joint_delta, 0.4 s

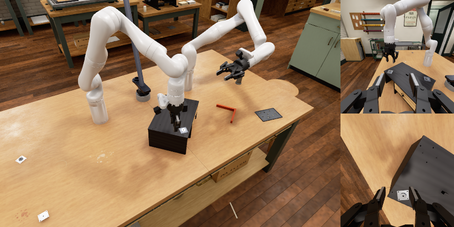R joints 22 32 -11 81 6 67 36, 513 -88 213, 1 0 -100, -94 35 -1, 51. L joints -65 53 -64 100 -34 71 115, 459 249 350, 0 -98 -18, -100 0 0, 52. Camera 1112 -519 932, -62 42 -66, 54 84 2

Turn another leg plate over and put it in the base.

R407461524596480442521501 L500499500500500500499500
